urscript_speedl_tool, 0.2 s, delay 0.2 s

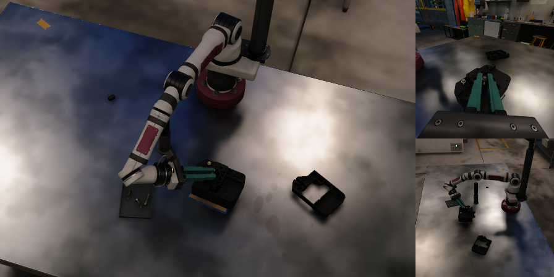R 84 1455 966, 91 33 26, 26 4 -96, 11. Camera 1568, 4 80 60, 100 -5 0

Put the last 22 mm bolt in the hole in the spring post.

speedl(in_tool([-0.006, -0.007, -0.001, -0.02, 0.05, -0.06]), a=5)
rq_move(255)
